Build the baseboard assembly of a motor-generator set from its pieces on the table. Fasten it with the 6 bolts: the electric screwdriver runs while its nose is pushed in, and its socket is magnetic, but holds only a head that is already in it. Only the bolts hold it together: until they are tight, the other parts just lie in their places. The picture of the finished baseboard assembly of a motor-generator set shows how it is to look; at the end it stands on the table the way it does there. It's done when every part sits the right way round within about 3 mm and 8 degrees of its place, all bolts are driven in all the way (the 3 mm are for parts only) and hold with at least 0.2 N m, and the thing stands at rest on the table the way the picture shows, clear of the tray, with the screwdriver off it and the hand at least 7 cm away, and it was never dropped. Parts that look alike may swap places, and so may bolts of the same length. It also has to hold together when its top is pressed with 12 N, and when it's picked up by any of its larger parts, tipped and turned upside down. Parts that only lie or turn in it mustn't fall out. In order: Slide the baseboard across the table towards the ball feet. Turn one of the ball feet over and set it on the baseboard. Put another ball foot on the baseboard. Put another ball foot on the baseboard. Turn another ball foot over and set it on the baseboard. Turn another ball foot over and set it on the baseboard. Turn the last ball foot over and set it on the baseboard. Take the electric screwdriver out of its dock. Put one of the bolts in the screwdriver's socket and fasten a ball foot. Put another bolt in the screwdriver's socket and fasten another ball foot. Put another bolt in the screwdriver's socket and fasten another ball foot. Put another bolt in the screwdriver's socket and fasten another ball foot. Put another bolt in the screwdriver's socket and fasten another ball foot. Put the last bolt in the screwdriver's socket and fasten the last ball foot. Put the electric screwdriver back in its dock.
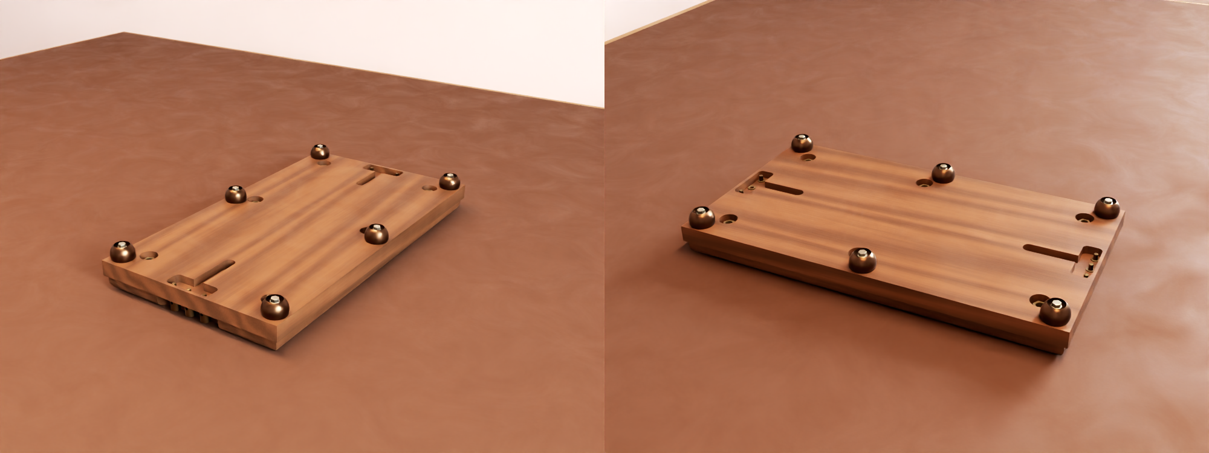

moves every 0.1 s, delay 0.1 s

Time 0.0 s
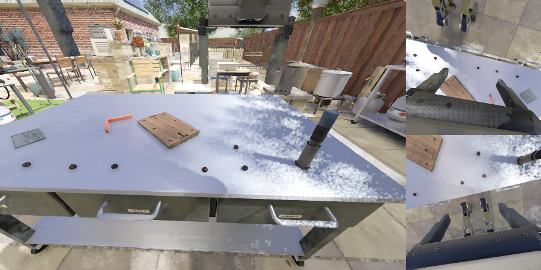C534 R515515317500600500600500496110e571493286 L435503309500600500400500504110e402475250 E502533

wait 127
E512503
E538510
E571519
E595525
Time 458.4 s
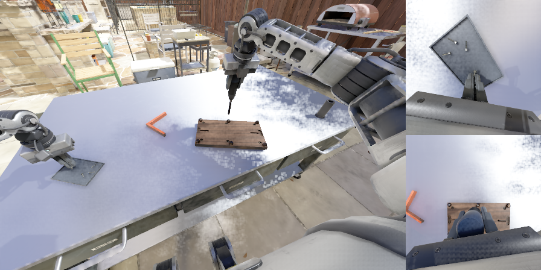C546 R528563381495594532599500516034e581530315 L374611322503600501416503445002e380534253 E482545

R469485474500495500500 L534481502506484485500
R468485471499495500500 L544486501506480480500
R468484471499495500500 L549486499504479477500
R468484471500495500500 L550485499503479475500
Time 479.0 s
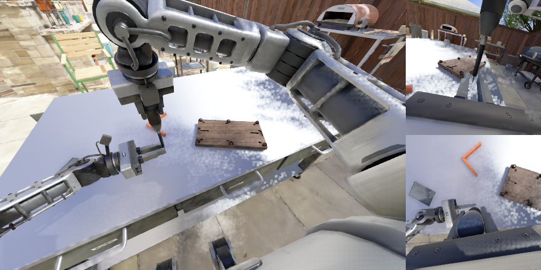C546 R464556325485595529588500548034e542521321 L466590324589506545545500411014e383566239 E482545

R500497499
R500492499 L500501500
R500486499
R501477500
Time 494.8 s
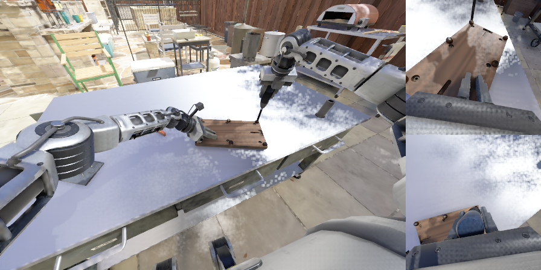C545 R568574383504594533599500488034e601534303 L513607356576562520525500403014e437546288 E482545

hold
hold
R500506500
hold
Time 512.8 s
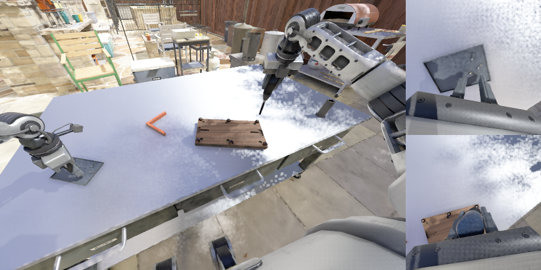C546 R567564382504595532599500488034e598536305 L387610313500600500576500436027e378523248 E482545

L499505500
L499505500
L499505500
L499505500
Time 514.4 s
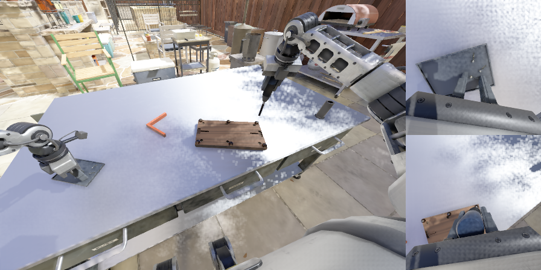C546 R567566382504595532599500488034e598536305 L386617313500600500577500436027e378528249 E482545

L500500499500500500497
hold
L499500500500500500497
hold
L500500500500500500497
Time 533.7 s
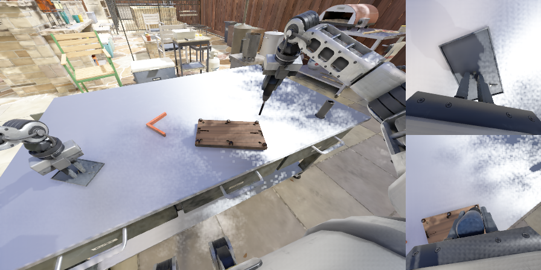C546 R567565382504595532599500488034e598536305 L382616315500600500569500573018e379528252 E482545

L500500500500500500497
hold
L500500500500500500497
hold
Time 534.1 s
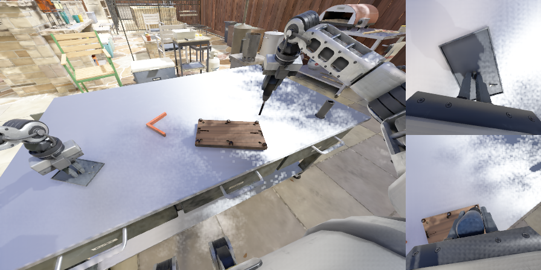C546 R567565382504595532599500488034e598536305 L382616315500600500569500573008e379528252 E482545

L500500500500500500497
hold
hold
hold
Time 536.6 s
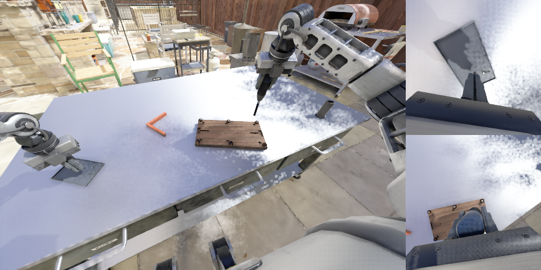C546 R554561375501595532600500496034e596535306 L390607316512599506580487559002e377525246 E482545

R460486474500493500500 L540487504514524485500
R461487475499493500500 L541486505516524486500
R459488476499492500500 L541487505519522487500
R456488477500492500500e483490511 L540488506521521488500
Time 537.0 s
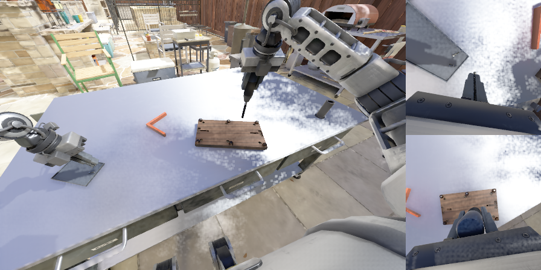C546 R536556364498595531600500507034e591534310 L408601318537591521589459521002e374529240 E482545

R456487476500493500500e484483510 L538489506522520490500
R457489475500493501500e483482510 L538490506524520490500
R458492476500492501500e480484510 L537491505524519490500
R457492477500492500500e477484510 L536491504525518491500
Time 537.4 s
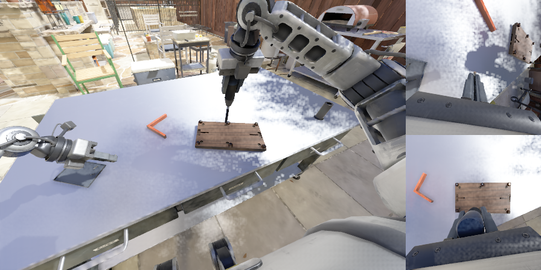C545 R519554355495595531599500517034e585531314 L423600320556576534583447483002e373534237 E482545

R457492477500493500500 L537492503526518492500
R457492477500493500500e472482508 L538494503526517492500
R455493477500492500500 L538495504527516491500
R455494477500492500500 L537495503527515492500
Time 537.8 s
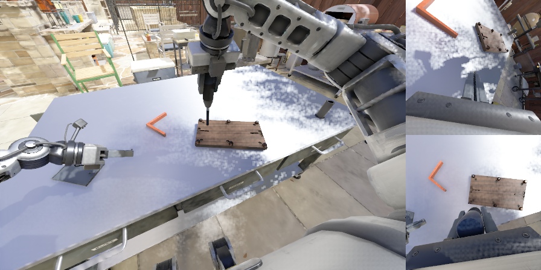C546 R497548344491595530596499530034e570520319 L442594322577548542563454438002e374546235 E482545

R456494475500492501500 L537495503529512493500
R457494474500493501500 L537495504530509493500
R456495474500493501500 L536495503530507494500
R456498476501492500500 L533494502529504495500
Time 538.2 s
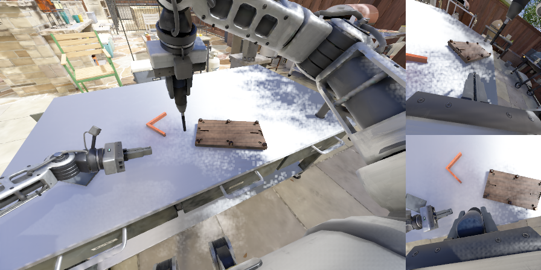C546 R478546333487595529592500540034e553517321 L458591324587520544548481414002e381564235 E482545

R461503480501493500500 L524496501522502496500
R468507484500495501500 L515497501514501497500
R482509490500497501500 L507498501507501498500
R495510495 Le501500502
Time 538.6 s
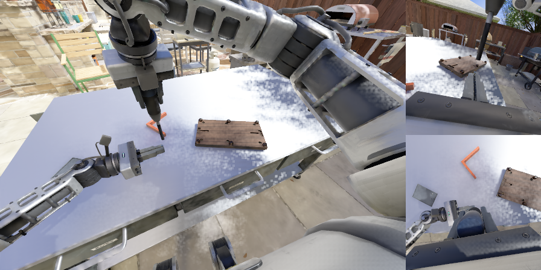C546 R464549326485595529588500547034e541517320 L466590324589505545546500411002e387574235 E482545

R500506498
L500500500
hold
hold
hold
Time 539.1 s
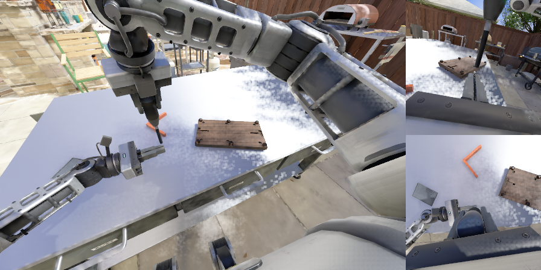C546 R464551325484595529588500548034e541518321 L466590324589505545545500411002e386573235 E482545

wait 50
R500501499
R501503499
R501504500
R501503501
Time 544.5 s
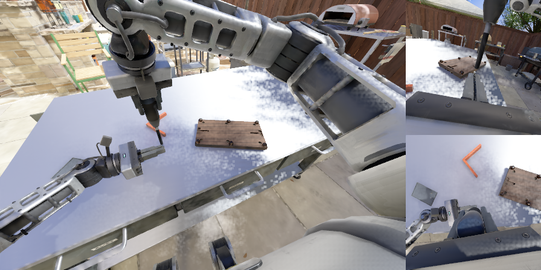C546 R464552325485595529588500548034e541518321 L466590324589505545545500411002e387573235 E482545

R500501500
hold
hold
hold
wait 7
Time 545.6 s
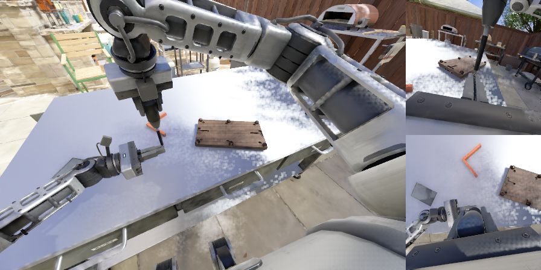C546 R464553325484595529588500548034e542519321 L466590324589505545545500411002e386573235 E482545

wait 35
R500500500
R500502500
R501503500
R501503500
R501503499
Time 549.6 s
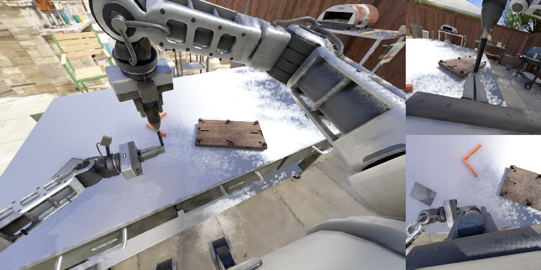C546 R464554326484594529588500548034e542519321 L466590324589505545545500411002e386573235 E482545

R500503499
R501504499
R501505499
R501505499
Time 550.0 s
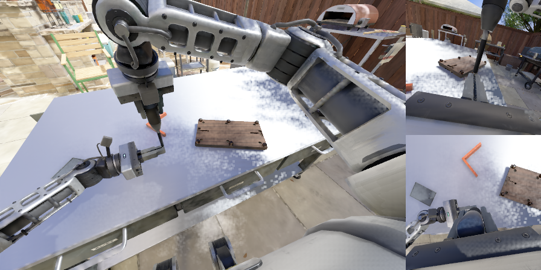C546 R464555325484594529588501548034e543520321 L466591324589506545545500411002e387573235 E482545

R501505500
R501505500
hold
R501504500
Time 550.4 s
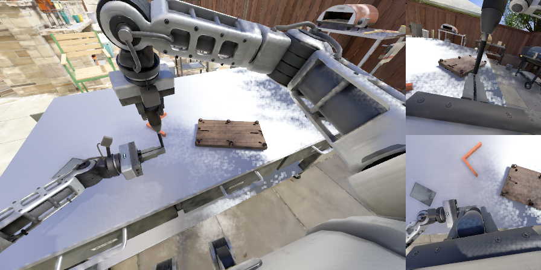C546 R465556325484594529588501548034e543521321 L466591324589506545545500411003e386573235 E482545

R500504499
hold
hold
hold
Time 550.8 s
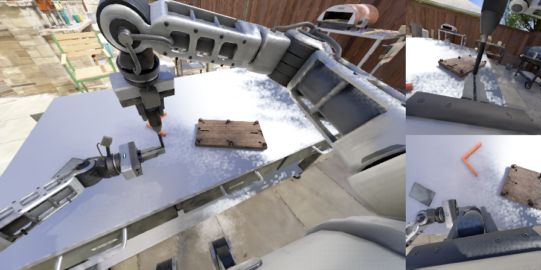C546 R464557325484594529588500548034e543521321 L466591324589506545545500411003e386573235 E482545

hold
hold
hold
hold
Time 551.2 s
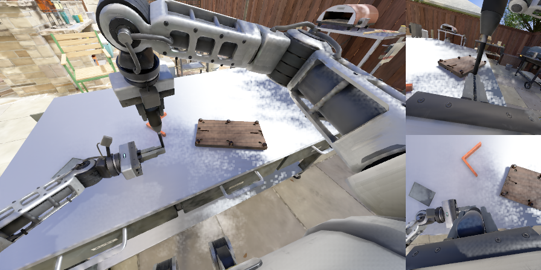C546 R464557325484594530588500548034e543521321 L466591324589506545545500411003e386573235 E482545

hold
hold
hold
hold
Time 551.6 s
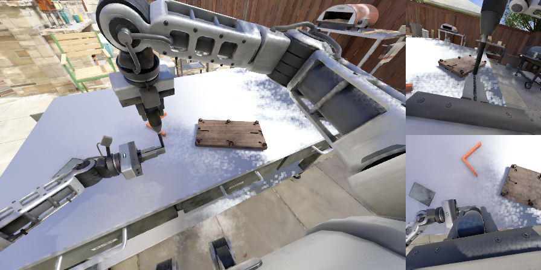C546 R464557325484594529588500548034e543521321 L466591324589506545545500411003e386573235 E482545

hold
hold
hold
hold
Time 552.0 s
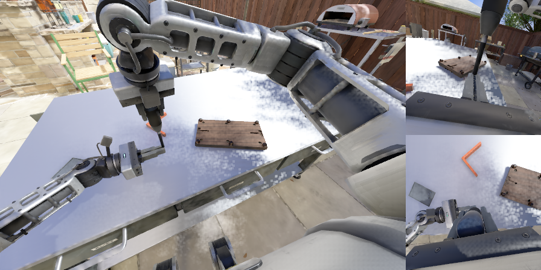C546 R464557325484594529588500548034e543521321 L466591324589506545545500411003e386573235 E482545

hold
hold
hold
hold
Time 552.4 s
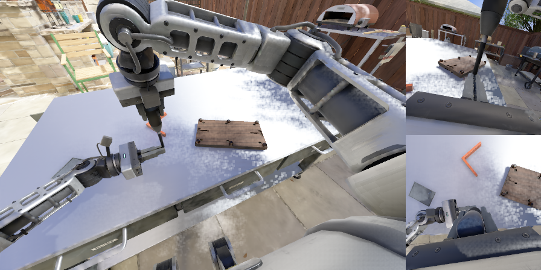C546 R464557325484594529588500548034e543521321 L466591324589506545545500411003e386573235 E482545

hold
hold
hold
hold
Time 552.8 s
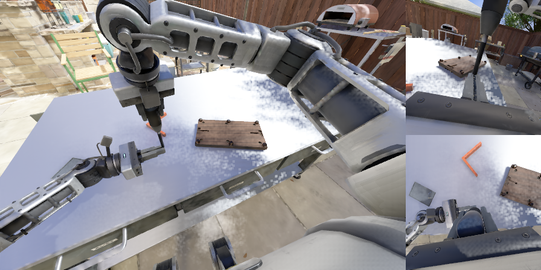C546 R464557325484594529588500548034e543521321 L466591324589506545545500411003e386573235 E482545

hold
hold
hold
hold
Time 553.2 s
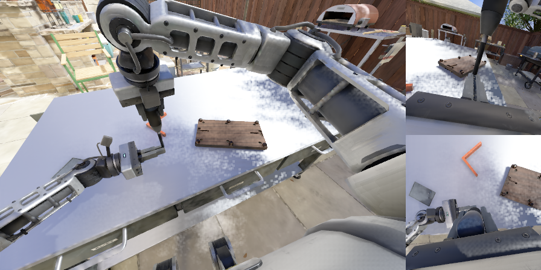C546 R464557325484594529588500548034e543521321 L466591324589506545545500411003e386573235 E482545

hold
hold
hold
hold
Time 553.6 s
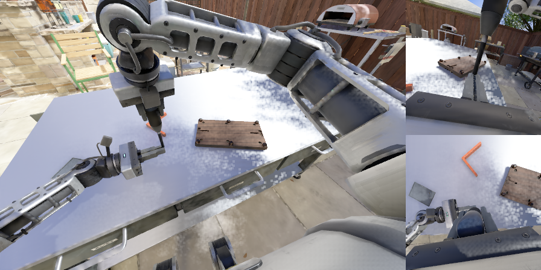C546 R465557325484594529588500548034e543521321 L466591324589506545545500411003e386573235 E482545

hold
hold
hold
hold
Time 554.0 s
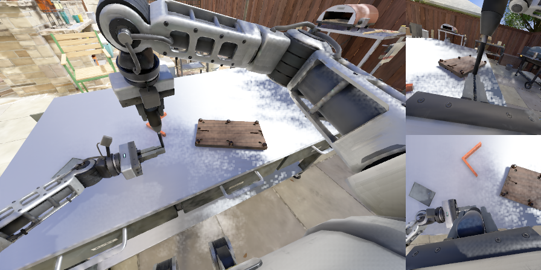C546 R464557325484594529588500548034e543521321 L466591324589506545545500411002e386573235 E482545

hold
hold
hold
hold
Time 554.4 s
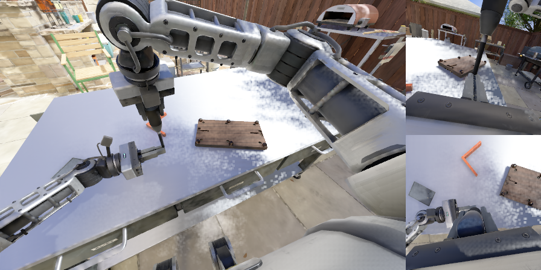C546 R464557325484594529588500548034e543521321 L466591324589506545545500411003e386573235 E482545

hold
hold
hold
hold
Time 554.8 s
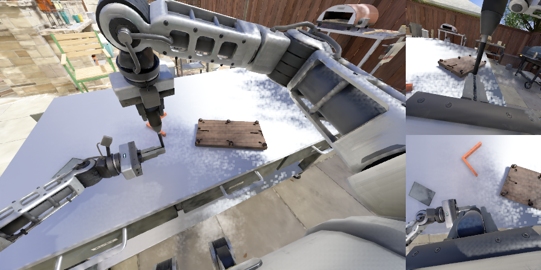C546 R464557325484594529588500548034e543521321 L466591324589506545545500411003e386573235 E482545

hold
hold
hold
hold
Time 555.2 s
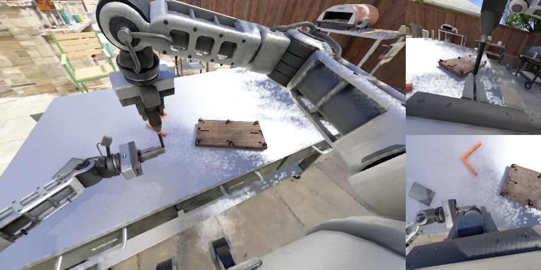C546 R464557325484594529588500548034e543521321 L466591324589506545545500411003e386573235 E482545

hold
hold
hold
hold
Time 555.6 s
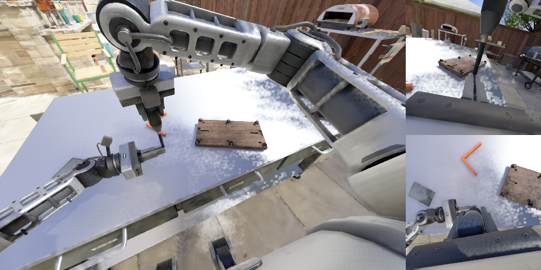C546 R465557325484594529588500548034e543521321 L466591324589506545545500411003e386573235 E482545

hold
hold
hold
hold
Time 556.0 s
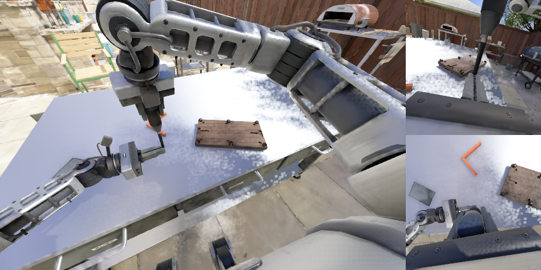C546 R464557325484594529588500548034e543521321 L466591324589506545545500411003e386573235 E482545

hold
R500502500
R500499500
R500497500 L500498500500499500511
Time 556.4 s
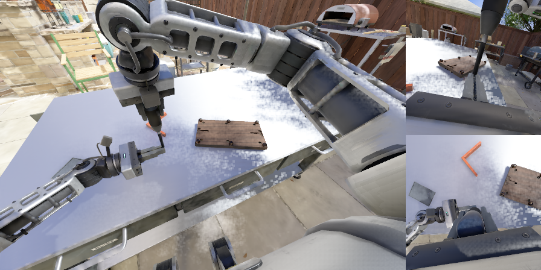C546 R464556325484594529588500548034e543520321 L466591324589506545545500411003e386573235 E482545

R500498500
hold
hold
R500497500
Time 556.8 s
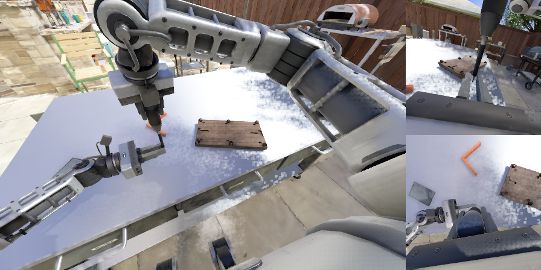C546 R464556325485595529588500548034e542520321 L466590324589506546546500411014e386573235 E482545

R500491500
R500484500
R502475501
R509472504 L501501501
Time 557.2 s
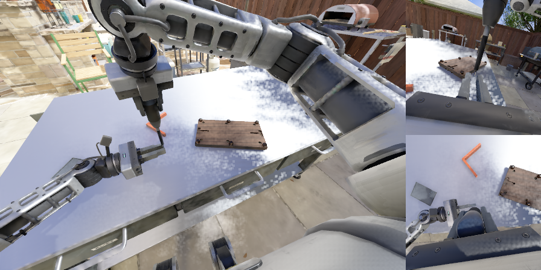C546 R465550326484595529588500548034e542517321 L466590324589506546546500411014e386573235 E482545

R524482509 L505501503500501502500
R537495514 L511501506499502504500
R543502517 L519502512497502507500
R544504518 L526504518495503511500
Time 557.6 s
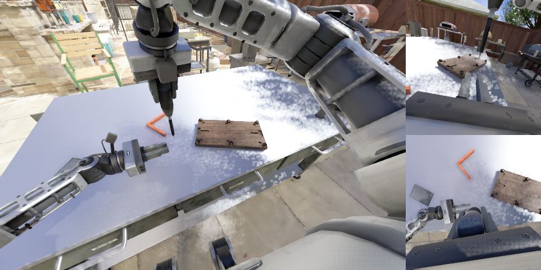C546 R476546330484594529588500548034e551516321 L469591326589510544544500410014e387572238 E482545

R544507517 L532503522495504513500
R544510516500501500500 L535504523495505515500
R544513515 L537508522494505515500
R543516514 L536512522494504515500
